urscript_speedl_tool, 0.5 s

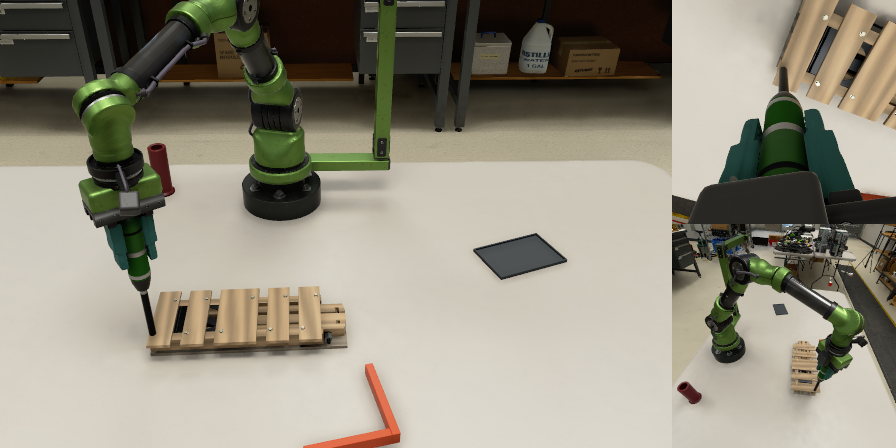R -283 528 713, 0 100 0, 81 0 58, 31. Camera 723, 0 56 83, 100 0 0

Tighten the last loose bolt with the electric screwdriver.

speedl(in_tool([-0.002, -0.001, 0.001, 0.00, 0.00, 0.00]), a=5)
rq_move(254)
